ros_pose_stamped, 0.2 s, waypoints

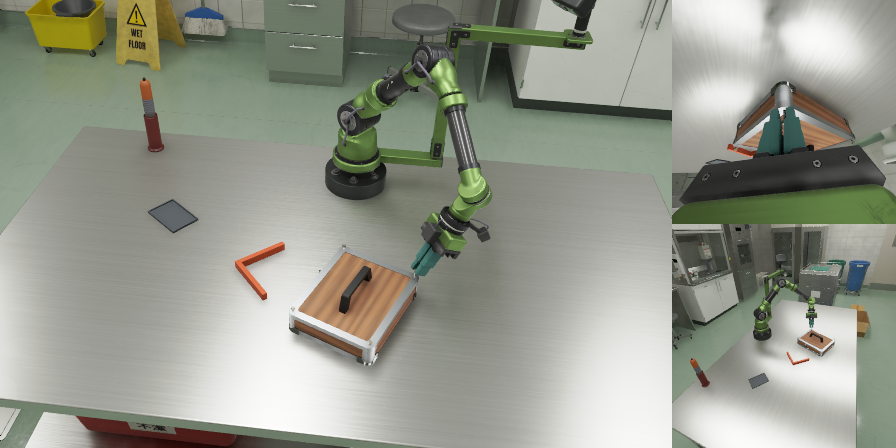R 411 179 80, 18 -42 -89, 89 45 -3, 8. Camera 1494 81 1092, -76 -7 -64, -11 99 3
pose: {position: {x: 0.4111, y: 0.1793, z: 0.0797}, orientation: {x: 0.508, y: 0.828, z: -0.137, w: 0.192}}
gripper: {position: 0.0082}

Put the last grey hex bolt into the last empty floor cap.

pose: {position: {x: 0.4113, y: 0.1780, z: 0.0788}, orientation: {x: 0.508, y: 0.828, z: -0.137, w: 0.192}}
gripper: {position: 0.0001}
